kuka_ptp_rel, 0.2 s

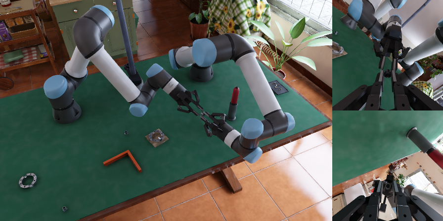R joints 49 34 111 203 102 -137, 462 177 909, 69 50 -53, -22 84 50, 22. L joints 2 54 62 26 73 -136, 516 199 899, -97 -26 0, -19 69 70, 16. Camera 1264 -281 1825, -66 25 -71, 38 92 -4

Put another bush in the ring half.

R: PTP_REL {A1 -0.21, A2 0.12, A3 -0.23, A4 -0.08, A5 -0.18, A6 -0.12}
L: GRIP(9.1)
